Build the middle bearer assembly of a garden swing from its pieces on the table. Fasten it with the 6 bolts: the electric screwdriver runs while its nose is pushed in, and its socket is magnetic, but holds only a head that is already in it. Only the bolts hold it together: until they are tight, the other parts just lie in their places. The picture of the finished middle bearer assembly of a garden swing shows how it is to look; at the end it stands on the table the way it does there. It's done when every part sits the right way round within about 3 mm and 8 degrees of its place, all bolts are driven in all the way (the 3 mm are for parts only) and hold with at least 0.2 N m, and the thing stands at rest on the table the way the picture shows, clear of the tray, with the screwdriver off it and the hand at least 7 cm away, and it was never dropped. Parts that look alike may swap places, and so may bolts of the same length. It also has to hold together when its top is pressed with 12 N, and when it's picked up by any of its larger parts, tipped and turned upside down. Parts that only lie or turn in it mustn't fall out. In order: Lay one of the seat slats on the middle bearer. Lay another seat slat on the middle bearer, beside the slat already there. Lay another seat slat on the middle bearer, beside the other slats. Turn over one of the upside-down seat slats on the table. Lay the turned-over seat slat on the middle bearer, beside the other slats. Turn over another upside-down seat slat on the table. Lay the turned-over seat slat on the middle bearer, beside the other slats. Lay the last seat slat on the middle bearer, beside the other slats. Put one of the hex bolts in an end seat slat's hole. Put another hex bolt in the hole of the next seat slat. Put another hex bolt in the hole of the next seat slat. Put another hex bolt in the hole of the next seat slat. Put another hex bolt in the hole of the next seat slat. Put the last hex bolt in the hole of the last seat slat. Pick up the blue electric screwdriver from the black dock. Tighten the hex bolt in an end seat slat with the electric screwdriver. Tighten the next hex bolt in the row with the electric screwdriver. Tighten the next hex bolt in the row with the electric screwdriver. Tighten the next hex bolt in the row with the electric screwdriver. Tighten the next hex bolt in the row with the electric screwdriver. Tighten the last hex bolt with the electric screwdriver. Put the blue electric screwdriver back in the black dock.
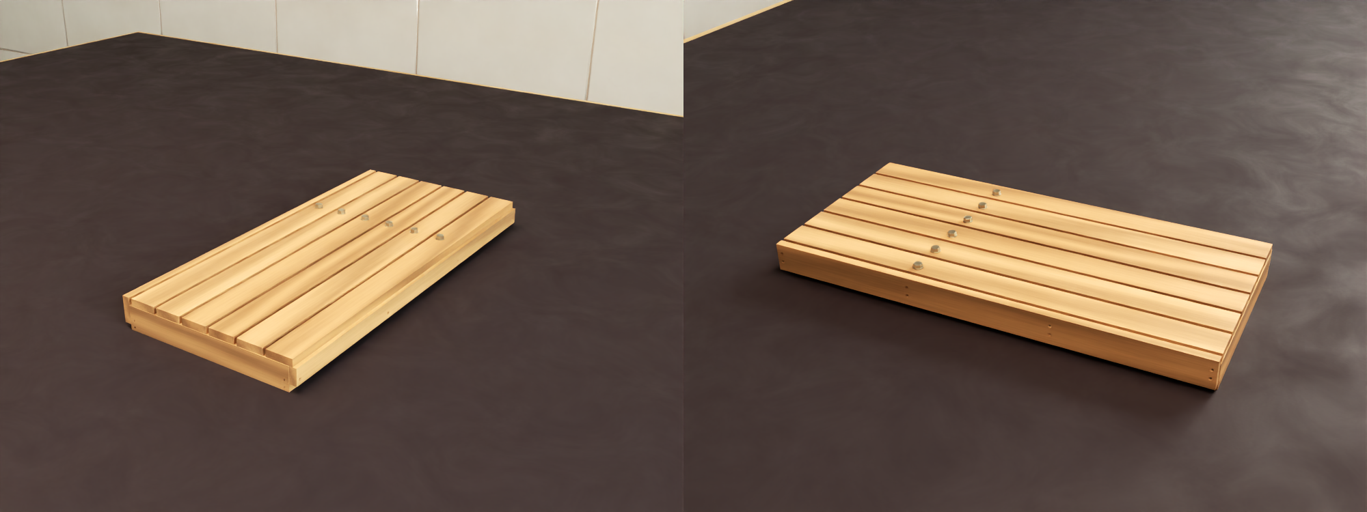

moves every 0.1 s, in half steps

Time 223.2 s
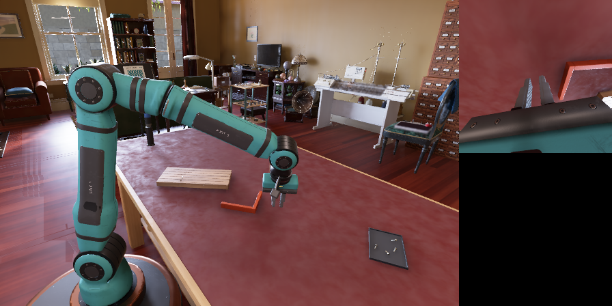C522 R543635452503596529401499512016

R604498427526492495500
R603498427526490495500
R602498428526490496500
R601494428526492498500
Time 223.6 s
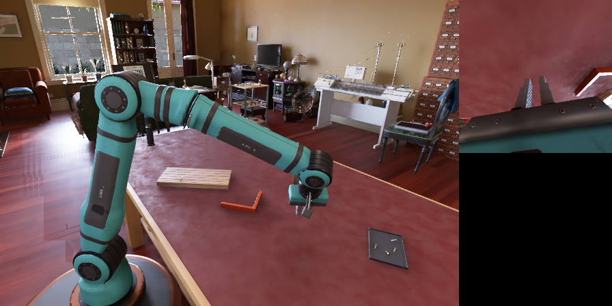C522 R559635441503591542400500507016

R602494428526492498500
R603494427526492499500
R603498426526492499500
R600498428526492499500
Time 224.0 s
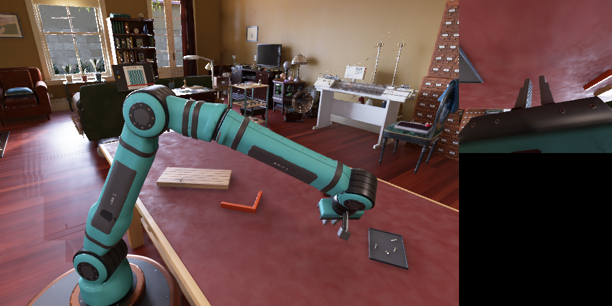C522 R579634427500582557400500501016

R599500425526492500500
R600498426526492500500
R601498427526492500500
R596498433524492501500
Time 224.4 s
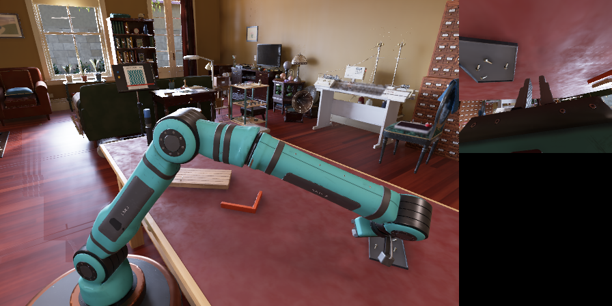C522 R597634414497572569400500496016

R586502439522492501500
R571508450520494501500
R555514461516496501500
R536518477510498501500
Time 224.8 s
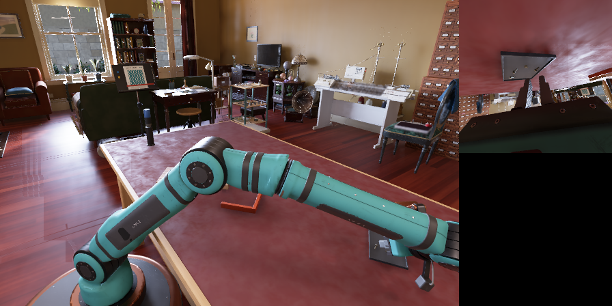C522 R610635405494564577400500492016

R521516488
R508514495
R500508498
hold
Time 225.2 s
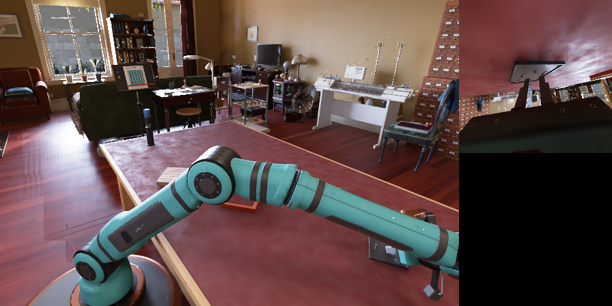C522 R614639403493562578400500491016

hold
R498498500
hold
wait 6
R498498500502500500503
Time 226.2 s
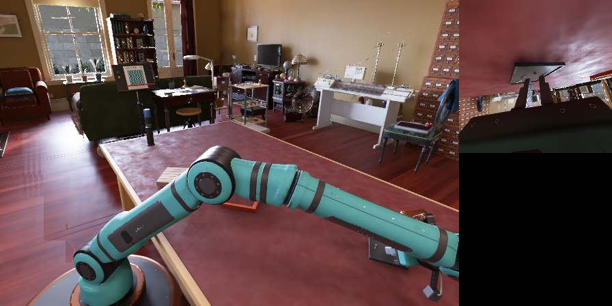C522 R614639403493562578400500491016

R498500502
R498504506500502500494
R495508512500506500500
R495512514500508498494
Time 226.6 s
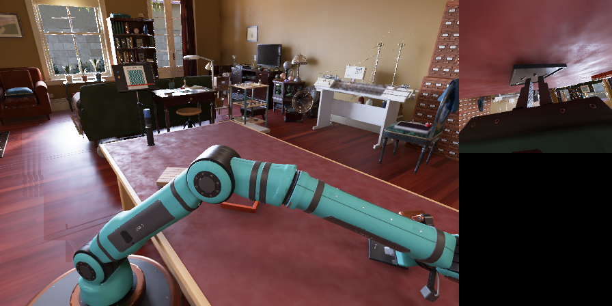C522 R614641404495561579400500493012

R495512512
R495512510
R498508506500502500500
hold
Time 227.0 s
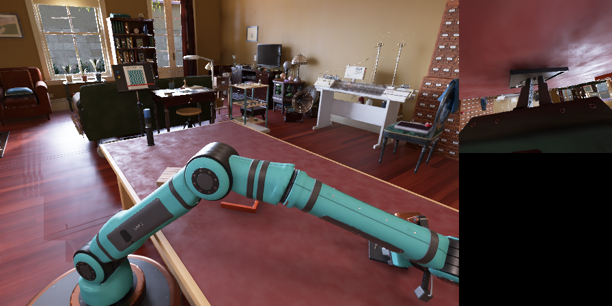C522 R613643406497561579400500496012

R498502500500500500497
R498502500500500500497
R498502500500500500497
hold
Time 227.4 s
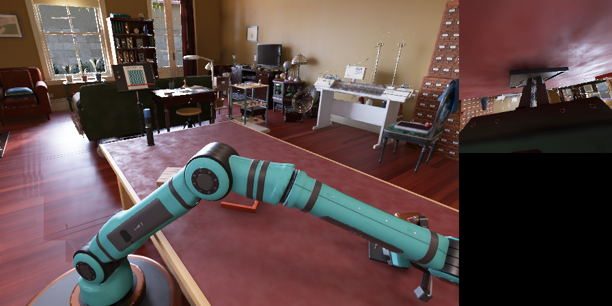C522 R613643406497561579400500496006

hold
R498496500
R498490500
R498480502
R498468502
R498466500
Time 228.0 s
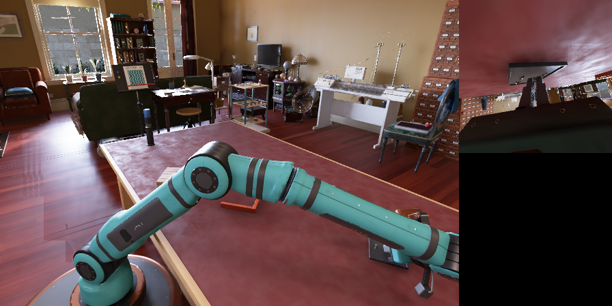C522 R614640406497561579400500496006

R498472500
R498482500
hold
hold
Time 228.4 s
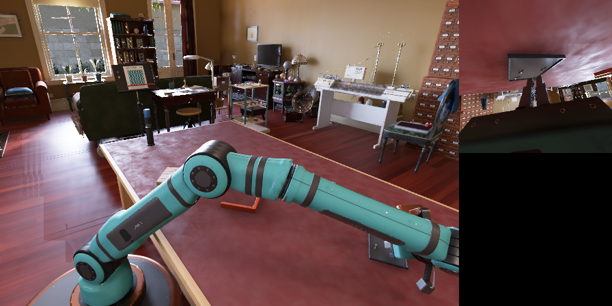C522 R614637406497561579400500496006

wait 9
R494494500
R490492504498500500500
R475488513494500500500
R461488526490500500500
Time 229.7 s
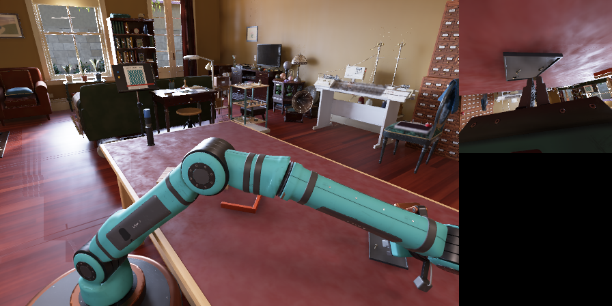C522 R611637407497563578400500496006

R440486540486502499500
R424488551482502499500
R410490559478502499500
R402492565476502499500
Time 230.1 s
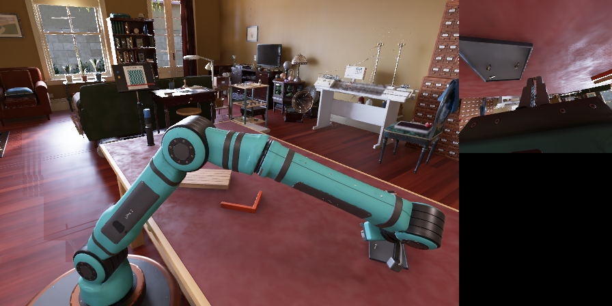C522 R599635417498571571400500497006

R398494569476502499500
R394494571474502499500
R392492570474502499500
R393492570474502500500
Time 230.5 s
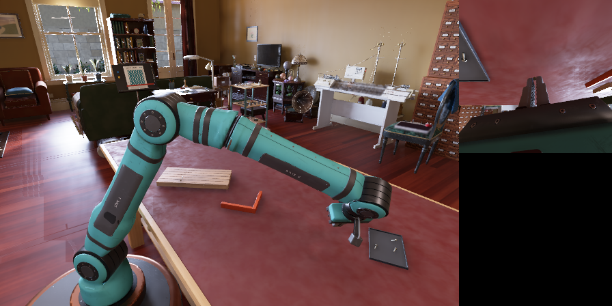C522 R583635428499579561400500498006

R395492569474504500500
R397494569474504500500
R398494572474502500500
R398494572474502500500
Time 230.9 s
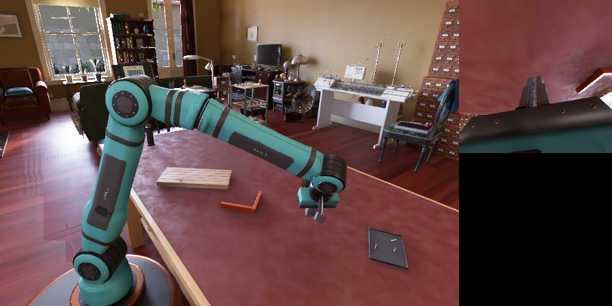C522 R563634442501589546400500501006

R397494573474502500500
R395494571474502500500
R393496569476502500500
R393496570476502500500
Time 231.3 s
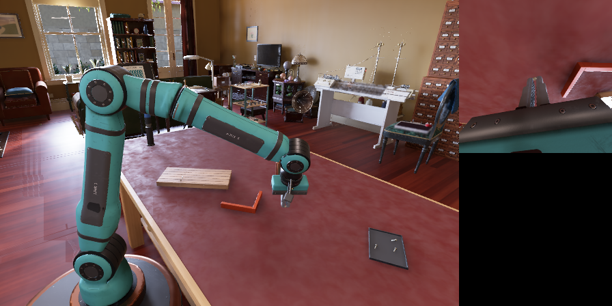C522 R545634454501595532400500502006

R393496570476504500500
R396496568474504501500
R396496569474502503500
R397496572476502503500
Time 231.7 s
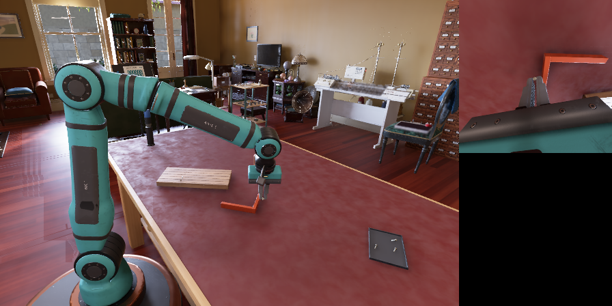C522 R527634467501599517400500504006

R395496572476502501500
R395496568476504501500
R393494567476502501500
R393492567476502503500
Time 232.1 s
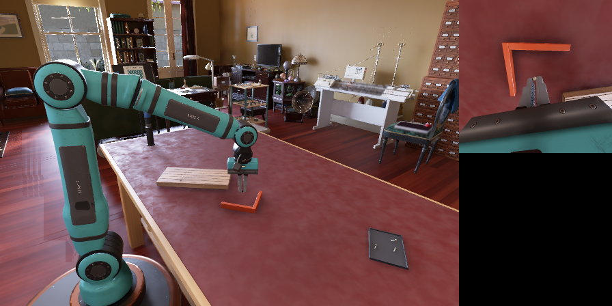C522 R511634477501600504400500506006

R392490570476502501500
R390492568476504503500
R392492571476504501500
R395492573476504504500
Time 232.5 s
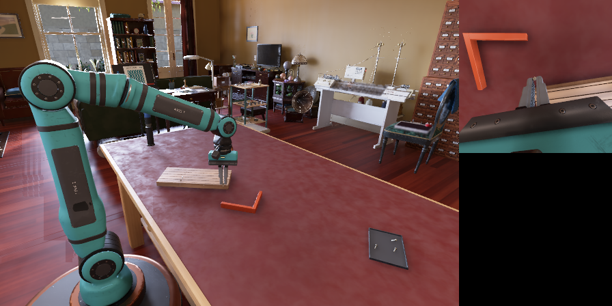C522 R490633491500599487400501507006

R397492576476502504500
R397492572476502504500
R395492571476502504500
R393490571476504504500
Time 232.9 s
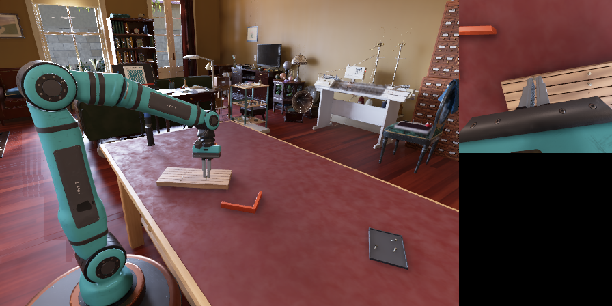C522 R472632504498596472400501509006

R392490571476504504500
R394490570476504504500
R404496563478504504500
R419504556480502506500
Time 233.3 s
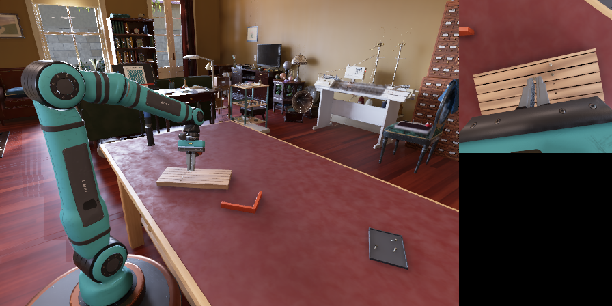C522 R455631515496591459401501510006

R438514544484502506500
R457520533490502505500
R474522519494502503500
R487520505
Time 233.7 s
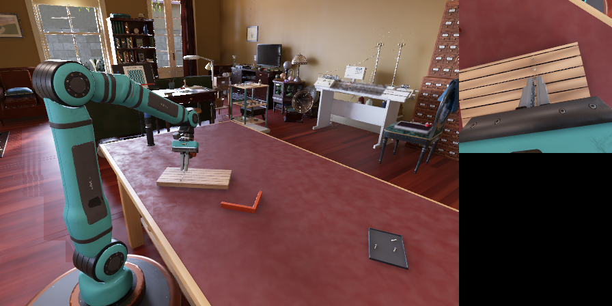C522 R448634521495588453401500511006

R494514501
R498508498
hold
hold
hold
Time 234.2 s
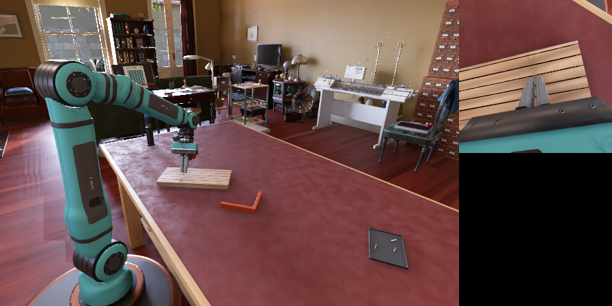C522 R447636521494588453401499511006

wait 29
R500500498
R502502498
R502504498
R500504498
hold
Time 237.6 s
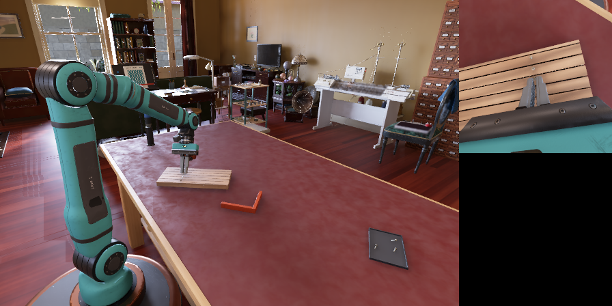C522 R448637521494588453401499511006

hold
hold
hold
hold
R500498500
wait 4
R500500500
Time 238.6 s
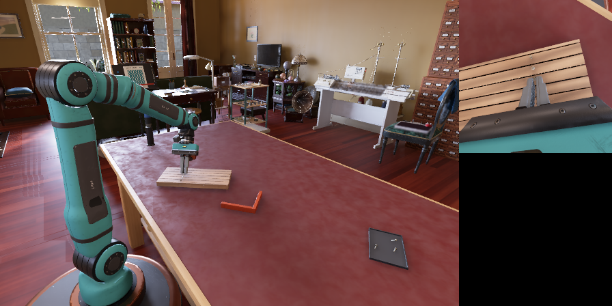C522 R448637521494588453401499511006

R498502500
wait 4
R500500498
R502500498
R502500500
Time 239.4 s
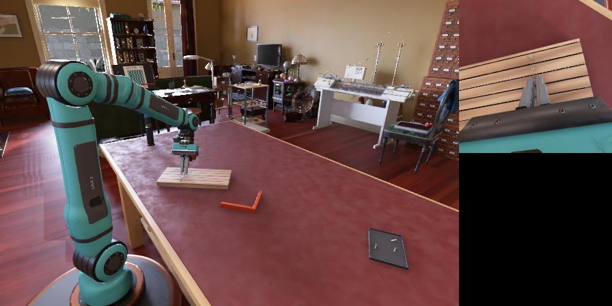C522 R448638521494588453401499511006

hold
hold
R498498500
hold
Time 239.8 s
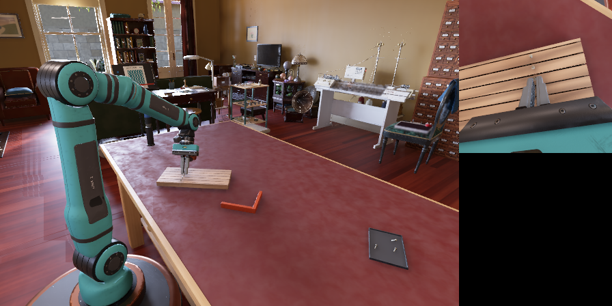C522 R448638521494588453401499511006

R496500500
R498500498
hold
hold
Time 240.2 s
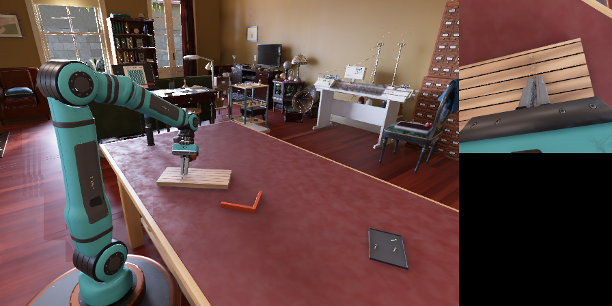C522 R448638521494588453401499511006

R500500498
hold
hold
hold
